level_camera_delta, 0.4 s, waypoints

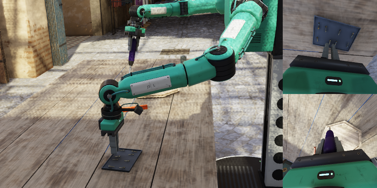R -67 376 1994, -18 97 -17, 79 24 56, 33. L -119 555 1108, 0 100 0, -24 0 -97, 9. Base. Camera 589, -2 31 95, 100 5 0

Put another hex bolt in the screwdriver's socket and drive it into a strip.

R498508494500500500490 L500512501500499500501 B500500500
